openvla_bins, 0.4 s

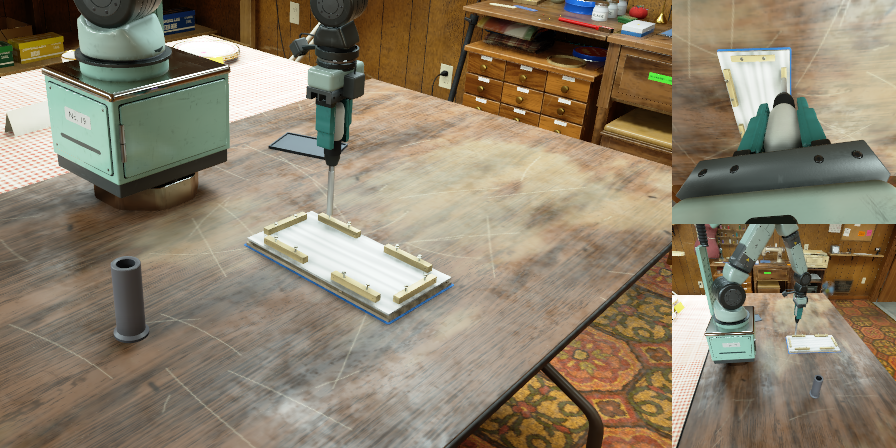R -5 -145 1320, -4 89 46, 56 -36 74, 35. Camera 655, 5 -89 -46

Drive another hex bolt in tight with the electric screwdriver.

128 128 128 128 128 128 67
